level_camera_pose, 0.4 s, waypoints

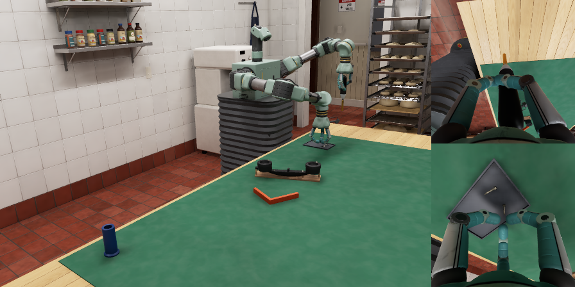R 541 644 1984, 0 100 0, -41 0 -91, 12, tips 0 -14 133, 12 7 133, -12 7 133. L 749 402 2285, -1 100 0, 97 1 -25, 30, tips 0 -9 137, -6 -17 142, -41 3 143. Base. Camera 671, -1 30 95, 100 5 0
R635661746500600500459500409012t500500500i500500500m500500500 L687600821499600500597501475030t500500500i500500500m500500500 B500500500

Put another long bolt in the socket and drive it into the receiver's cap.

R634668745500600500464500407012i501500499 L687600821499600500597501475015t500492493i479533472m544498484
